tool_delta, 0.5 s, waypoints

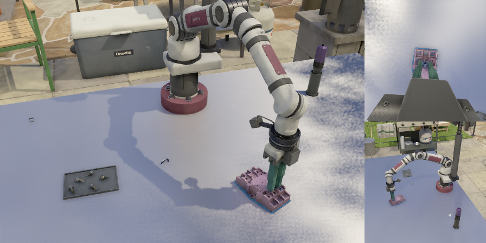R 227 686 657, 0 100 0, -80 0 -59, 16. Camera 744, -1 59 80, 100 1 0

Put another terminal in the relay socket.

R500500500500492500497
